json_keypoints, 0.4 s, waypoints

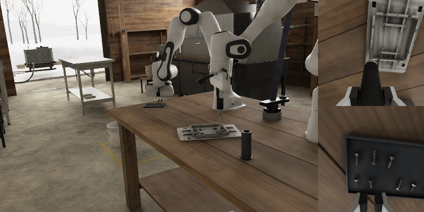R 341 -719 34, 0 0 -100, 85 -53 0, 10. L 418 74 216, 2 -1 -100, -34 -94 0, 32. Camera 1281 1202 523, -42 -87 -24, -89 45 -6
{"right": {"points": [341.1, -719.3, 154.5, 328.4, -711.2, 34.5, 353.5, -727.0, 34.5]}, "left": {"points": [415.2, 75.1, 336.0, 409.3, 49.6, 216.1, 427.0, 97.9, 216.0]}}

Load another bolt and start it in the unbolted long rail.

{"right": {"points": [341.0, -719.1, 140.8, 327.8, -711.9, 20.8, 353.3, -727.5, 20.8]}, "left": {"points": [414.9, 74.8, 331.2, 414.6, 64.1, 211.3, 421.6, 83.2, 211.3]}}
